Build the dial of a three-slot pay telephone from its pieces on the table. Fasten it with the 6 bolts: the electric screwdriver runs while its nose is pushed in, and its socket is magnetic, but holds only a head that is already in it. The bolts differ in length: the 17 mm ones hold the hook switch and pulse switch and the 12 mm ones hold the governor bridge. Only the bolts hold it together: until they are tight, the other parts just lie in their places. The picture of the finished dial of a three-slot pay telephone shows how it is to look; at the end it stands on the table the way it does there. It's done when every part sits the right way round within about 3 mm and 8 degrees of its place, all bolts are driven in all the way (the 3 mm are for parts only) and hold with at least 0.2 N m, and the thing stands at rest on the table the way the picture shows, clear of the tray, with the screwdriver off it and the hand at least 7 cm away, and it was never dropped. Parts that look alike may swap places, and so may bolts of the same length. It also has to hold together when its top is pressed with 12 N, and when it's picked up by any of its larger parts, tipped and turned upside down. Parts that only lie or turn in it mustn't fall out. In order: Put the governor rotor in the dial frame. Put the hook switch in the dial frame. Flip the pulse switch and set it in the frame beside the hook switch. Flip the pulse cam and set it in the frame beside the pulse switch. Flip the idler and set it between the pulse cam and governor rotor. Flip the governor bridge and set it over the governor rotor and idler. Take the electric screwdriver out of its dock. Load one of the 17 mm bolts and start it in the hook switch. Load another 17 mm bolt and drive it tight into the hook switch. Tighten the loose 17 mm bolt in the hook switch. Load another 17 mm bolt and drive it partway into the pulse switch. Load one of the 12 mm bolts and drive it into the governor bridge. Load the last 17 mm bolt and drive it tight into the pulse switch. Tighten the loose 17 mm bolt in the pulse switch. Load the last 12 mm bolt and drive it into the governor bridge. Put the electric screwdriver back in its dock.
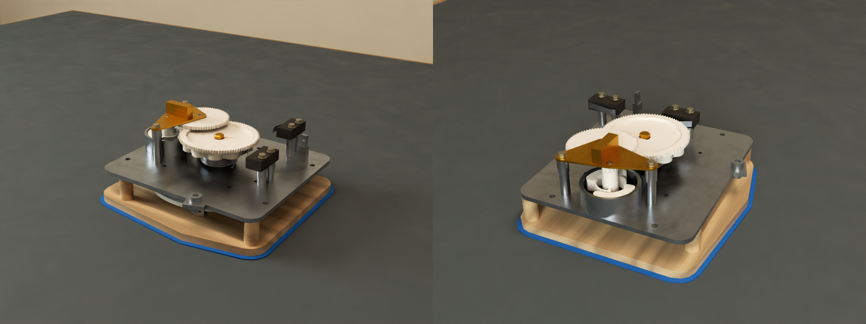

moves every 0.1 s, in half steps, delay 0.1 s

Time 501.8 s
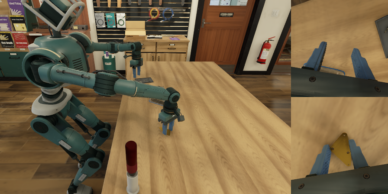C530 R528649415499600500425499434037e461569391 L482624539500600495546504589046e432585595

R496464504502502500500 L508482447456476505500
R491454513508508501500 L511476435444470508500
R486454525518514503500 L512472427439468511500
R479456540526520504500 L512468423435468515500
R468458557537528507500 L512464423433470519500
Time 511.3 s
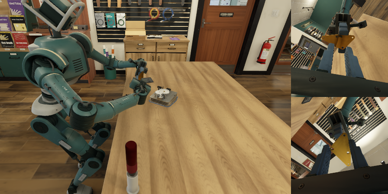C530 R490602479498499600413450498037e443589368 L491600487502500400466594499022e427615581

L500498474
L500498476502500500500
L500500480
L501500486
L501500492
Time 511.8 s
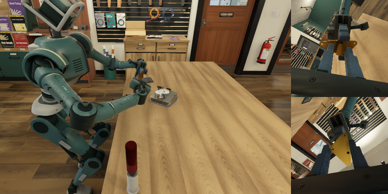C530 R490602479498499600413450498037e443589368 L491599481502501400467594501022e430615578

hold
hold
L500500500500500500478
hold
hold
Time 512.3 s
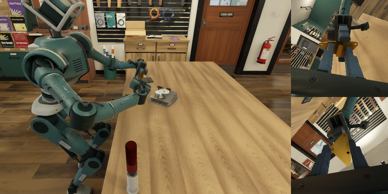C530 R490602479498499600413450498037e443589368 L491599480502502400467594501020e430615578

hold
hold
hold
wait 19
R500500500500500500515
hold
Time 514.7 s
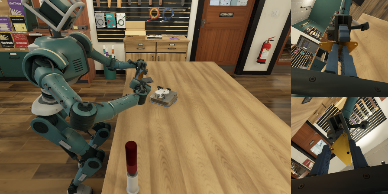C530 R490602479498499600413450498038e443589368 L491599480502502400467594501007e430615578

hold
hold
R500500498
R499500492
R501500482
R500500470
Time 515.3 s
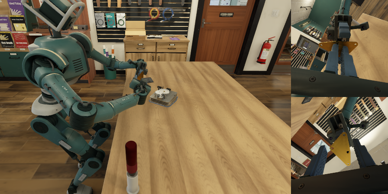C530 R490602479498500600413450498052e443589368 L491599480502502400467594501007e430615578

R501500458498500498500
R500502448495500492500
R498504446493498485500 L504504500504500502500
R496506448488496473500 L510510503512500505500
R496508454483496463500 L516516505523498510500
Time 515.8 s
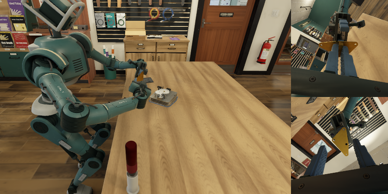C530 R490602468497503600411455499052e438587362 L491599480502503400466594502007e430615578

R495512460476492450500 L525524508535496515500
R495516464471488440500 L533532509546494520500e545430513
R495516466469486434500 L543540515556492524500
R495516466469482434500 L548542518562490525500
R493516466469478436500 L546540520562486525500
